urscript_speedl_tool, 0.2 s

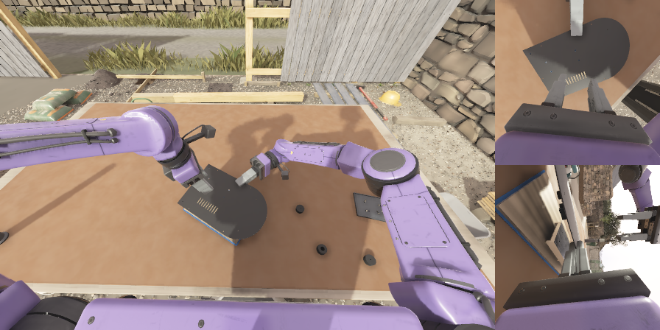R -25 499 333, -79 17 -59, -9 -98 -15, 1. L -122 394 264, 25 96 12, 45 -1 -90, 42. Base. Camera 581, 0 77 64, 100 0 0

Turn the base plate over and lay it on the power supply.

speedl(in_tool([0.008, -0.047, 0.011, 0.00, 0.00, 0.00]), a=5) # right
rq_move(255) # right
speedl(in_tool([0.000, 0.000, 0.000, 0.00, 0.00, 0.00]), a=5) # left
rq_move(140) # left
set_base([0.000, 0.000, 0.00])
